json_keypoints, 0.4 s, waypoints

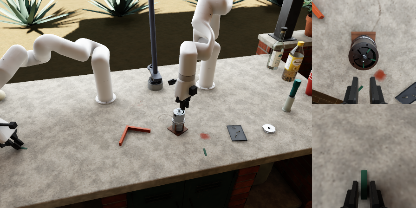R 372 -782 30, 21 57 -80, 94 -34 0, 17. L 451 35 187, 0 1 -100, -47 88 0, 17. Camera 1367 -335 930, -77 19 -61, 24 97 0
{"right": {"points": [347.1, -849.7, 125.9, 354.6, -775.3, 30.3, 389.2, -787.8, 30.4]}, "left": {"points": [451.1, 34.1, 306.7, 442.6, 51.1, 186.8, 460.2, 18.5, 186.7]}}

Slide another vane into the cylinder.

{"right": {"points": [347.4, -849.3, 123.4, 362.6, -778.4, 27.2, 381.4, -785.2, 27.3]}, "left": {"points": [451.1, 34.0, 306.8, 442.6, 51.0, 186.9, 460.1, 18.4, 186.7]}}
